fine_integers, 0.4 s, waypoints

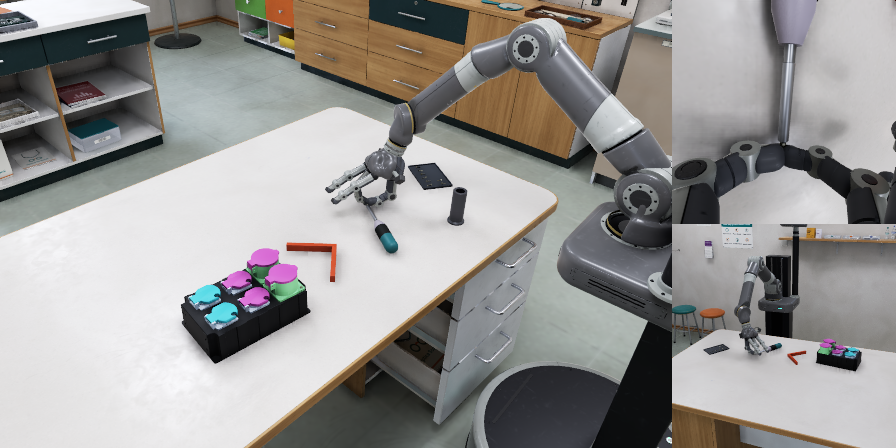R 734 101 21, 22 34 -91, 47 78 40, 0, tips 0 -11 158, 30 113 166, 0 7 160, -30 113 166. Base. Camera -129 1197 915, 55 -61 -57, -74 -67 1
73358,10145,2061,7999,28512,5967,0,0,-1054,15772,3034,11258,16644,0,656,16019,-3034,11262,16645,0,0,0

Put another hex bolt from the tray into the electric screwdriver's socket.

73004,10405,2117,7943,28574,5890,0,0,-862,15649,3034,11195,16611,0,461,15982,-3034,11199,16611,1,0,0
